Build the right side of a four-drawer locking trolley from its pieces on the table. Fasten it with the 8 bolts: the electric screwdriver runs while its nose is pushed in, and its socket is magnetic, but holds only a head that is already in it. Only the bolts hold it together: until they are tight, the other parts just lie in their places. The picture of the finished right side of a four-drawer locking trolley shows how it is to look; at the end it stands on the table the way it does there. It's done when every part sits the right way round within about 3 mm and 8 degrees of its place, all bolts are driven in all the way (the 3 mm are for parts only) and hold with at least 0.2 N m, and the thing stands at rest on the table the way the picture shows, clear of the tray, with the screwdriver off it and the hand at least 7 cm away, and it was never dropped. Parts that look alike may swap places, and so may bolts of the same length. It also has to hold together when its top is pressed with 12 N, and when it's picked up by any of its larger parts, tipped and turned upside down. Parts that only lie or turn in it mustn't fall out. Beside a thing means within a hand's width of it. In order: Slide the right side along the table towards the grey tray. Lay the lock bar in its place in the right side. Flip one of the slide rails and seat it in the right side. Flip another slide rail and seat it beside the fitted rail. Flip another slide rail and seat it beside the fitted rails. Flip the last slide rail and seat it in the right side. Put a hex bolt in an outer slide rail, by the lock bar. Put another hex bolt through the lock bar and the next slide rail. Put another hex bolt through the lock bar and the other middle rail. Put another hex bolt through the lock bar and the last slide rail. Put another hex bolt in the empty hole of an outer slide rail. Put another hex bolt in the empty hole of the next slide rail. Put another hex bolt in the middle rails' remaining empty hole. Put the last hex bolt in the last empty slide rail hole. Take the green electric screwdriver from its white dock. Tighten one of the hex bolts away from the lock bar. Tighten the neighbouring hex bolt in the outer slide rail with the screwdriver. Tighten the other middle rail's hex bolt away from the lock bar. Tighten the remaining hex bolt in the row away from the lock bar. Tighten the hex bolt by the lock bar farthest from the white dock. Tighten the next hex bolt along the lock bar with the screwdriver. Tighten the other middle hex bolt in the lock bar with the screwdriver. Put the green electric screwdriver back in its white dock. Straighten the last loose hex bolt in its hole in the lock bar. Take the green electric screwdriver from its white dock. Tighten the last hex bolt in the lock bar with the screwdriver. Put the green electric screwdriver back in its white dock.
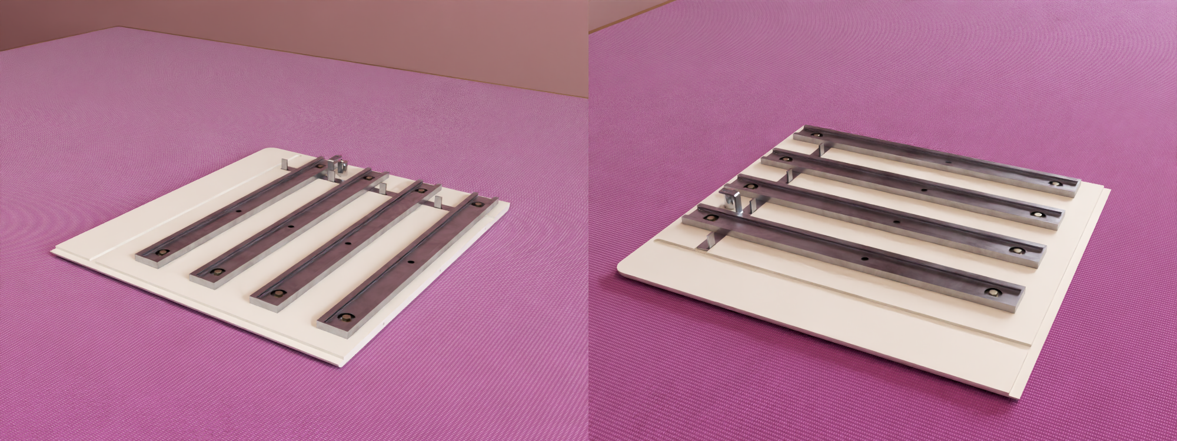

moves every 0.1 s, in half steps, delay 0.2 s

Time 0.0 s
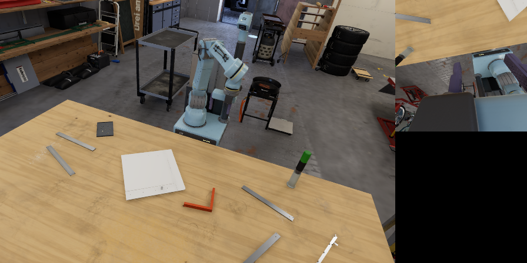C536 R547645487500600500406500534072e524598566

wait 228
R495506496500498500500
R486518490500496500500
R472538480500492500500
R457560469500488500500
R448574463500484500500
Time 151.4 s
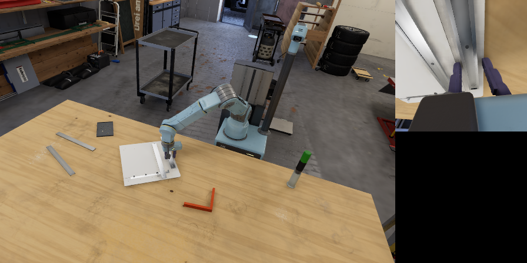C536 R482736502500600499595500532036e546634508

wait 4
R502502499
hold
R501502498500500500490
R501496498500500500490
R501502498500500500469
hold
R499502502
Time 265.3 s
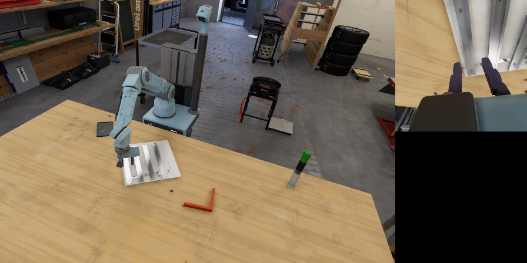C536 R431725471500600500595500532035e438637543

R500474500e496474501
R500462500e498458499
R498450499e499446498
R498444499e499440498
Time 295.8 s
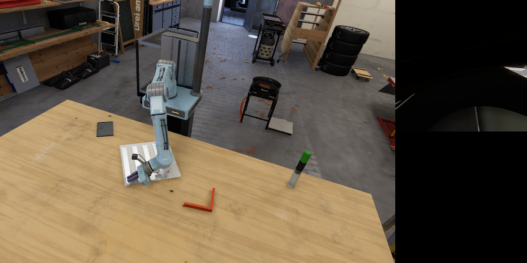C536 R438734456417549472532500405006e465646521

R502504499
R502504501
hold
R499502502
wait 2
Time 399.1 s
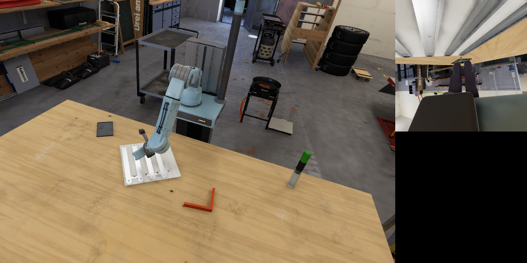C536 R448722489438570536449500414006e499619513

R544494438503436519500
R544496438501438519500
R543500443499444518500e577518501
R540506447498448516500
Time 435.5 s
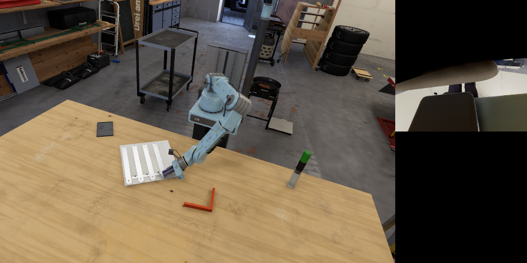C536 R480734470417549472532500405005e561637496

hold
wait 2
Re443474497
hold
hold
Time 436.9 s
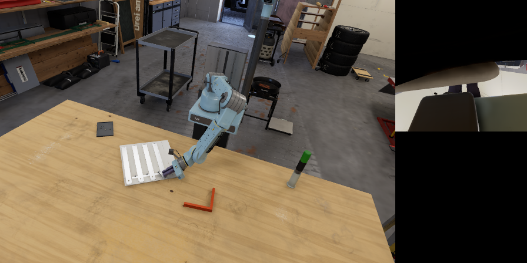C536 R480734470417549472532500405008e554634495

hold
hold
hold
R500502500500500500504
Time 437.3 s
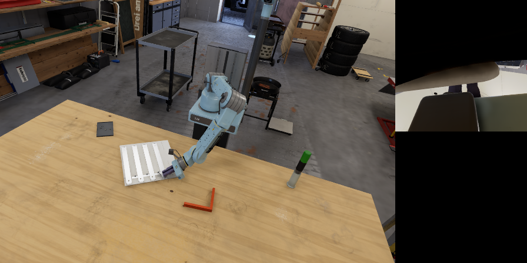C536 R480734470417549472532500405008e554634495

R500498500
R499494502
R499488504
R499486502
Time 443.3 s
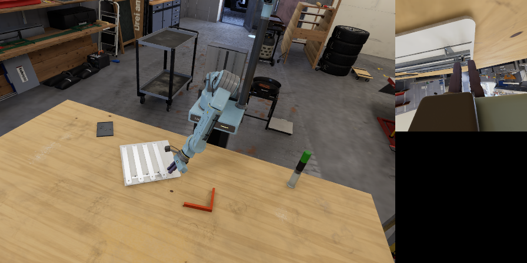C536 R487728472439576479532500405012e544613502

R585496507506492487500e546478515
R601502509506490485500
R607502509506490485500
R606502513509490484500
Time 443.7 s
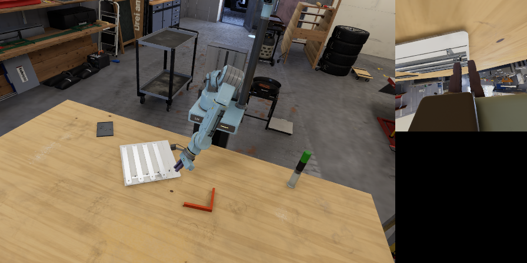C536 R500726473446581478537500407012e552608505

R607504511509490484500e559486519
R608506514507490483500
R609508512509490484500
R611506510509488484500
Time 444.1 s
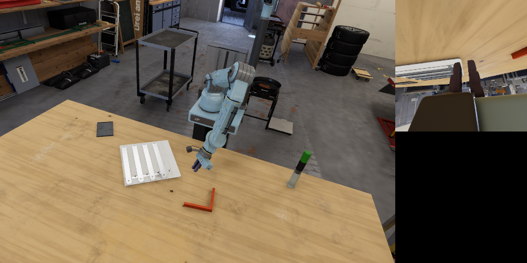C536 R524726475458588479544500410012e564604509

R612504508509488484500
R609502512509490484500
R607502509511490484500
R607502509510490486500
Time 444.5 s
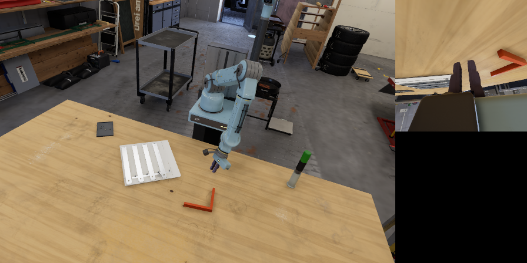C536 R549727478471594482552500414012e567601512

R603502510510490486500
R607500511511490484500
R611500512511490484500
R606502513510490486500
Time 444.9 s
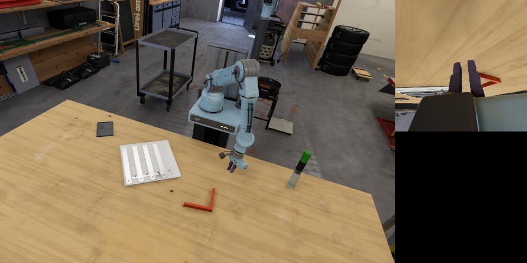C536 R570728480481597486558500418012e565601511

R604504512510490486500
R604502512512490487500
R596500512511490489500
R572502510507494490500
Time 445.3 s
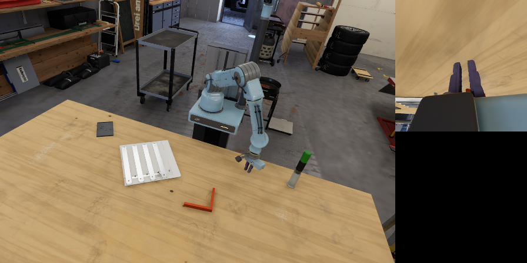C536 R596728483493600494565500424012e566607508

R545502508504496493500
R520502503503498497500
hold
R500500500
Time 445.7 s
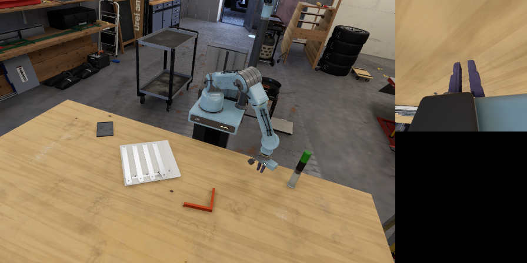C536 R610728485500600499568500427012e568611507

hold
R500500500
B500498500
B500495500
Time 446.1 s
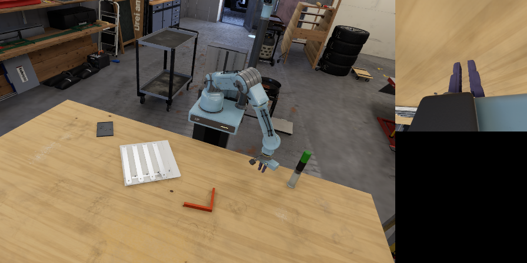C536 R611728485500600500568500427012e568611507

B500490500
B500485500
B500481500
B500476500
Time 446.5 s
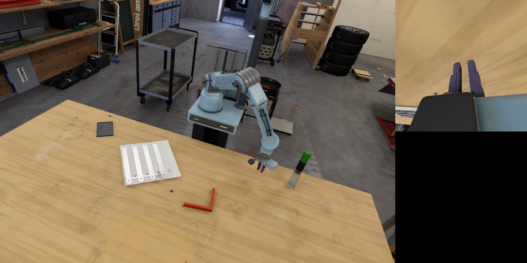C536 R608728486500600500568500427012e564611508

B500472500
B500467500
B500463500
B500459500
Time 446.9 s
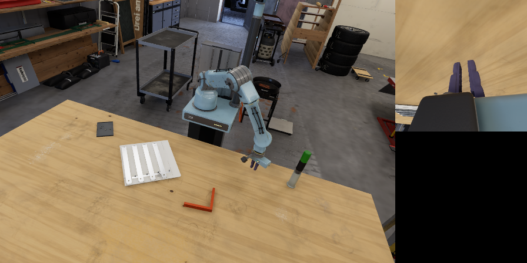C536 R597728490500600500568500427012e553611512

B500456500
B500453501
B501449501
B500445500
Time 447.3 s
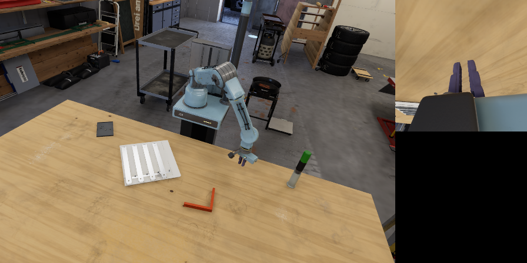C536 R580728496500600500568500427012e535611519

B499441500
B500440500
B500438500
B500434500
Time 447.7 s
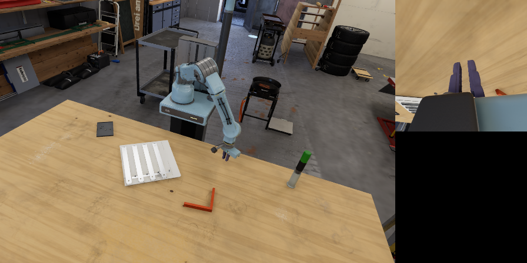C536 R557728505500600500568500427012e511611527

B500432500
B500432500
B500431501
B500429501
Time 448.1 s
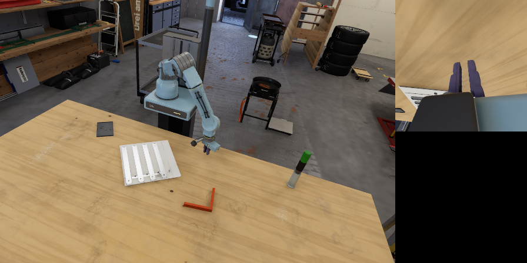C536 R529728514500600500568500427012e483611537

B500429500
B500429500
B500428500
B500428500
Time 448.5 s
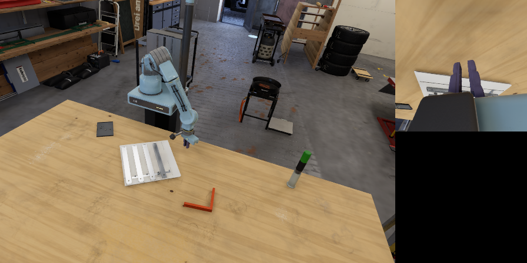C536 R504728524500600500568500427012e461611545

B500429500
B499431501
B499432501
B500431500
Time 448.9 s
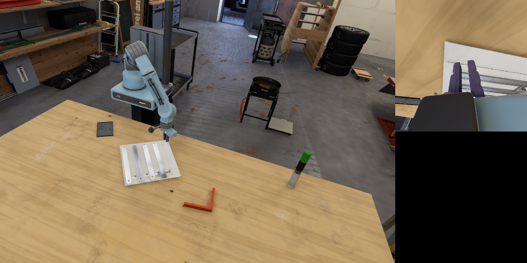C536 R470728536500600500568500427012e424611559

B500435500
B500437500
B500439500
B499441500
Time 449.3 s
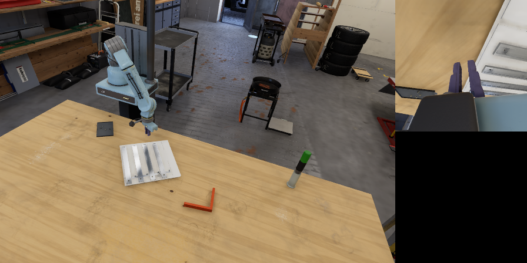C536 R446728545500600500568500427012e403611566

B500444500
B500447500
B499450500
B500454501
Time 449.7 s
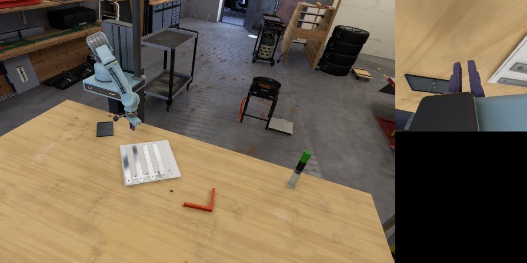C536 R418728555500600500568500427012e373611577

B500457501
B500462500
B500465500
B500470500
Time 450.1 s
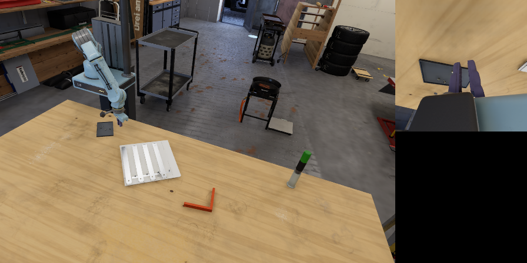C536 R402728561500600500568500427012e359611582

B500474500
B499479500
B500483500
B501487500
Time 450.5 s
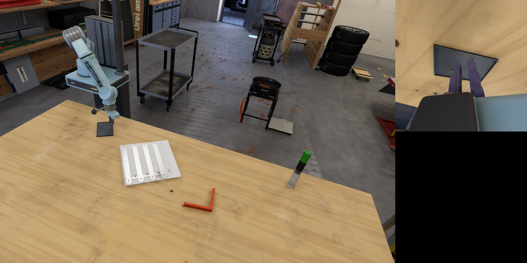C536 R388728566500600500568500427012e344611588

B500492500
hold
hold
hold
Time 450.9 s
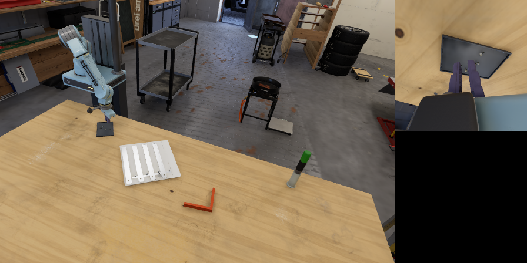C536 R383728568500600500568500427012e341611589

hold
hold
hold
hold
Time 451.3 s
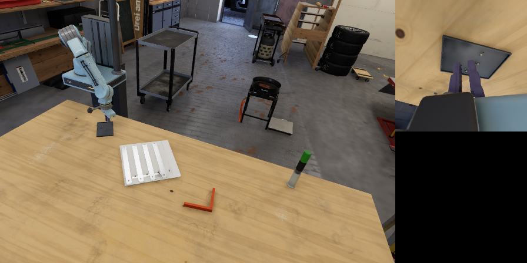C536 R383728568500600500568500427012e341611589

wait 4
R499508498
R499518496
R497526495
R497526495
R499520496
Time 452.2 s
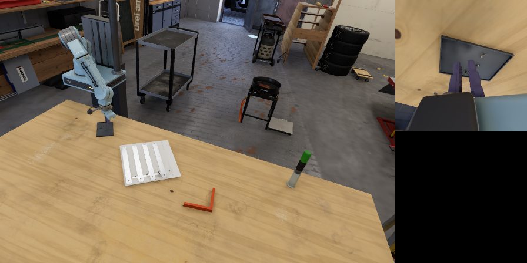C536 R383732567500600500568500427012e341613588

hold
hold
hold
hold
hold
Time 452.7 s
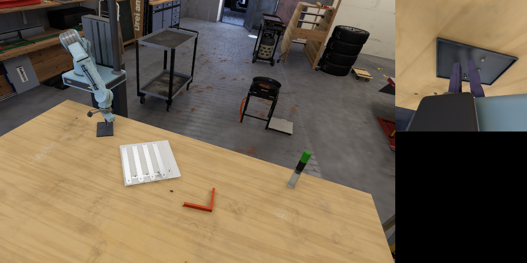C536 R383734566500600500568500427012e342615587

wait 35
R500500500500500500503
R491500493504498495503
R480498484509496490495
R467500476514494487500
R465502476514492485500
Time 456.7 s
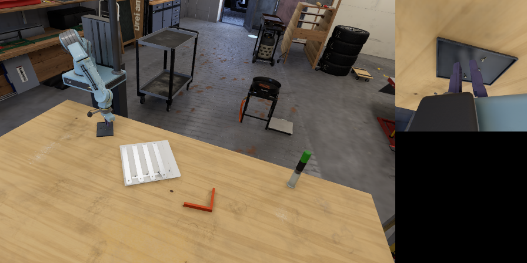C536 R382734565502600502569500428015e336617585

R468502474512492487500
R475506478511494489500
R485510487508496494500
R493512496
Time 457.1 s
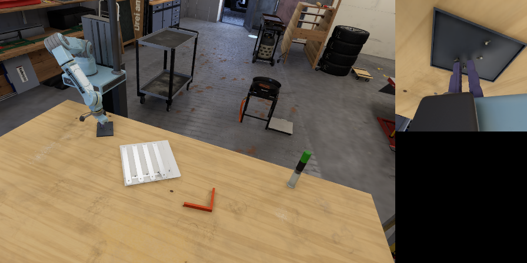C536 R375734560511599512573500432011e320624580

R502512501
R502512501
hold
hold
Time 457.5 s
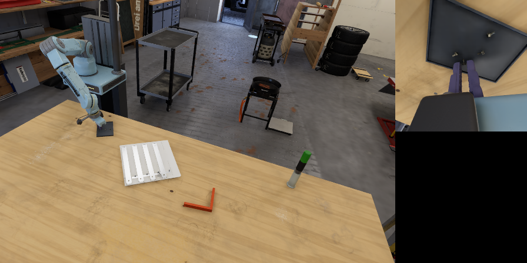C536 R373737559513598515574500433011e319626579

hold
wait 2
R500504500500500500495
R500504500500500500495
R500504500500500500490
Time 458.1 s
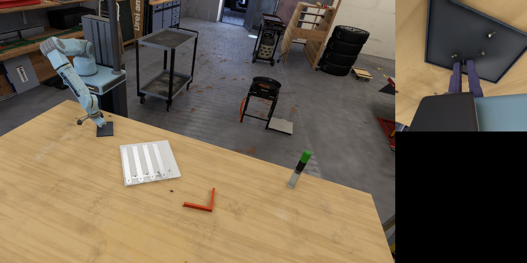C536 R373737559513598514574500433010e319626579

hold
hold
hold
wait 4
R502502501
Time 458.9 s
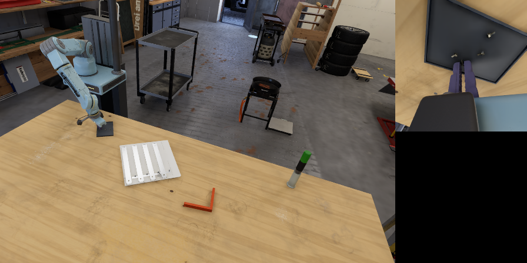C536 R373737559513598514574500433006e319626579

R505502504
R509500505
R509500507
R507500504
hold
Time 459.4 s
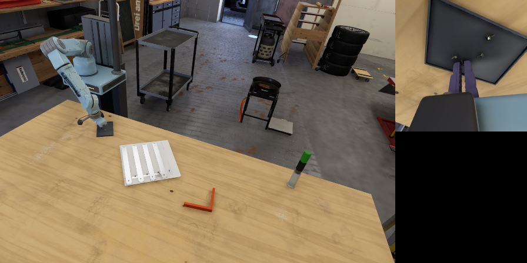C536 R375737560513598514574500433006e320626579

R500500500500500500514
R500500500500500500506
hold
hold
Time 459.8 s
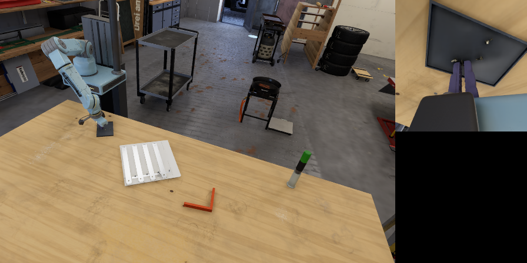C536 R375737560513598514574500433016e321626579

R498500499
hold
R498500501
hold
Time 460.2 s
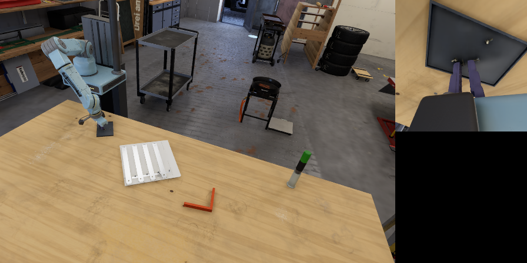C536 R375737560513598514574500433012e321626579

hold
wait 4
R500492500
R502474501
R505458504499500502500
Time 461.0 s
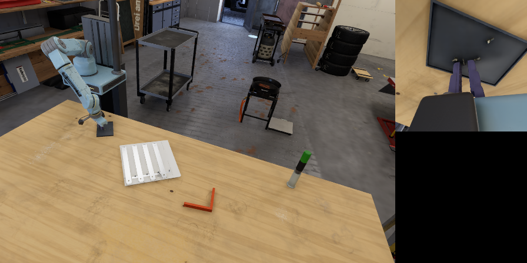C536 R375737560513598514574500433012e320626580

R511452511495500505500
R525466523489500511500
R539496540481500517500
R541522540481500517500
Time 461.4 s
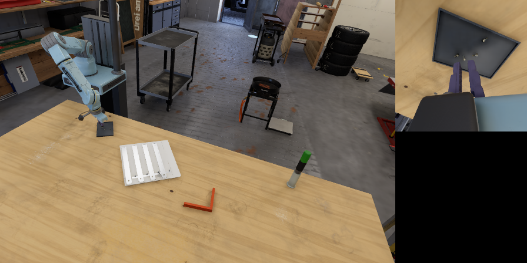C536 R376729561512599513574500433012e322619582

R526534526487500511500
R506530508495500505500
R501516502
hold
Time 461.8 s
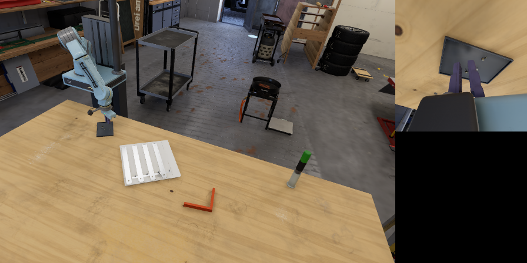C536 R383733568501600500574500433012e342614587

hold
hold
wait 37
R493500494502498499500
R484500483508494494500
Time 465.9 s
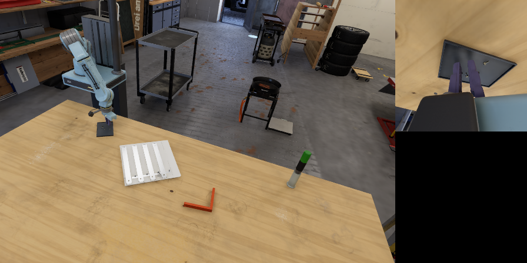C536 R383734569500600500574500433012e342615587

R475500472513492489500
R470498465514492487500
R470500467514492487500
R471504471513492489500
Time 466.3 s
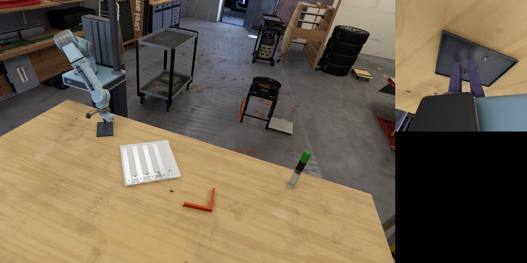C536 R379734564505600507577500436012e329619583

R479508480510494493500
R492512492
R499514498
R500514500
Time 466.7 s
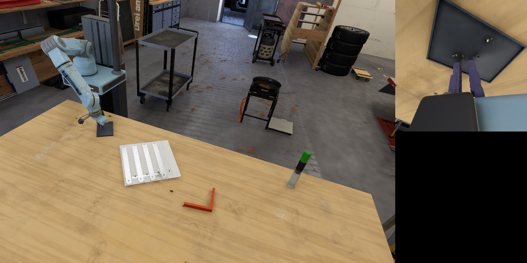C536 R374735559512598516580500440012e320626579

R500510500
hold
hold
hold
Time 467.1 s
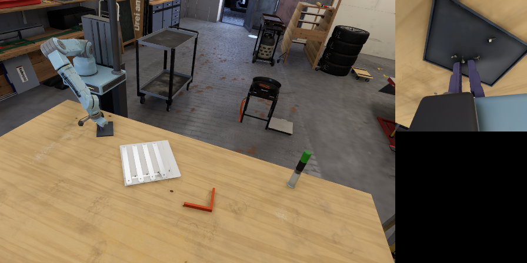C536 R374737559512598515580500440012e320627579

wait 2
R501500502
R501498502
R501500502
R500502500
R500504500
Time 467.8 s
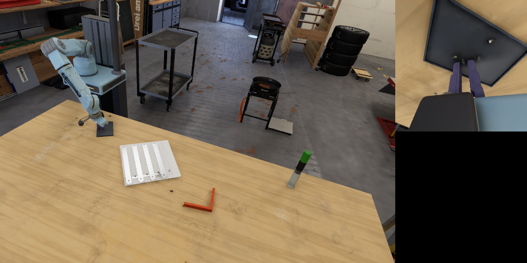C536 R374737559512598515580500440012e320627579

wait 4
R500500500
R498498499
R498500499
R500502500
hold
hold
hold
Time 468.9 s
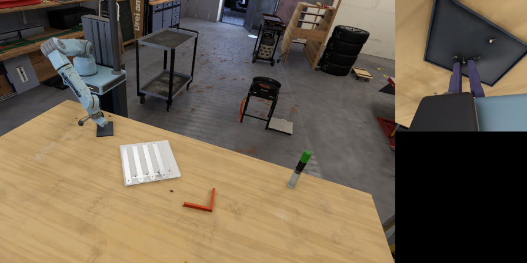C536 R374737559512598515580500440012e320627579

hold
hold
R500502500500500500488
hold
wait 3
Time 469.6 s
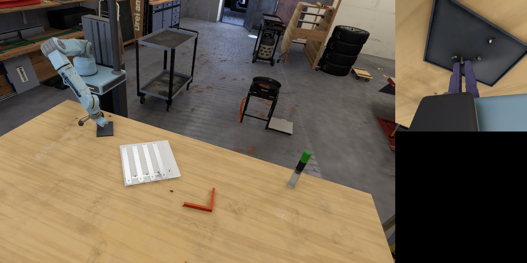C536 R374737559512598515580500440006e320627579

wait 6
R500490500
R501472498
R500452494497502503500
R499440489492506508500
